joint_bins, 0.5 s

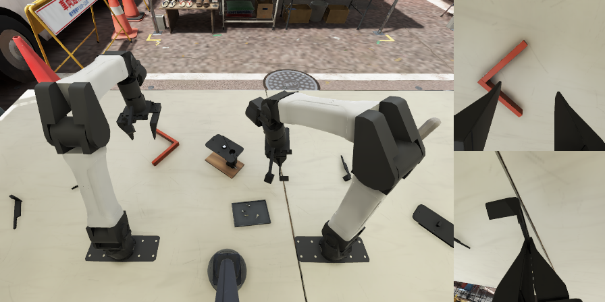R joints 34 10 106 65 113 42, 311 -178 70, 21 -32 -92, 17 94 -29, 3. L joints 0 27 74 81 90 3, 398 296 109, -4 0 -100, -4 100 0, 75. Camera -85 0 639, 62 0 -78, 0 -100 0

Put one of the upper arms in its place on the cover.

168 118 135 116 164 40 0 143 127 124 122 108 123 255
